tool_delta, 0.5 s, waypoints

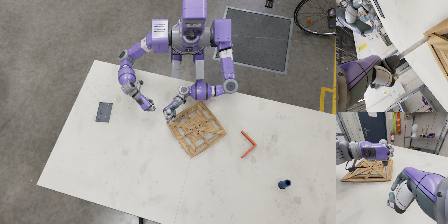R -146 1608 749, 54 82 19, 33 0 -94, 0, tips 18 36 107, 18 58 108, 6 43 74, -10 40 66. L -36 1535 593, 8 7 -99, 100 -5 8, 0, tips 36 -63 103, 20 -36 69, 5 -35 69, -9 -32 63. Base. Camera 1689, -3 92 40, 100 3 0

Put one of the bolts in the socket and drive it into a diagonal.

R500500500t500501500i500500500m500500500r500500500 L504500500500501500500t498499499i501490489m500491492r499492489 B500499500
